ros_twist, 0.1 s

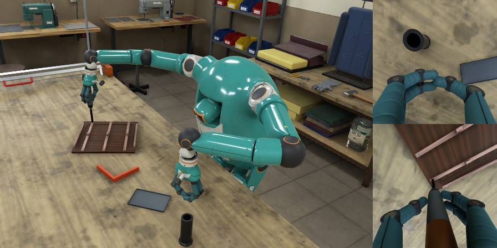R 470 -593 146, 10 -4 -99, 80 60 6, 27, tips 0 -23 143, 12 19 145, -12 23 146. L 433 296 124, 0 0 -100, 45 -89 0, 0, tips 0 5 129, 12 -3 130, -12 -4 130. Base. Camera 951 1044 890, -49 -73 -47, -84 54 5

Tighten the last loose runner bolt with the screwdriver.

right_twist: {linear: {x: 0.000, y: 0.000, z: 0.000}, angular: {x: 0.00, y: 0.00, z: 0.00}}
right_gripper: {position: 0.025}
right_thumb: {thumb_x: 0.000, thumb_y: 0.000, thumb_z: 0.000}
right_index: {index_x: 0.000, index_y: 0.000, index_z: 0.000}
right_middle: {middle_x: 0.000, middle_y: 0.000, middle_z: 0.000}
left_twist: {linear: {x: 0.000, y: 0.000, z: 0.000}, angular: {x: 0.00, y: 0.00, z: 0.00}}
left_gripper: {position: 0.000}
left_thumb: {thumb_x: 0.000, thumb_y: 0.000, thumb_z: 0.000}
left_index: {index_x: 0.000, index_y: 0.000, index_z: 0.000}
left_middle: {middle_x: 0.000, middle_y: 0.000, middle_z: 0.000}
cmd_vel: {linear: {x: 0.000, y: 0.000}, angular: {z: 0.00}}
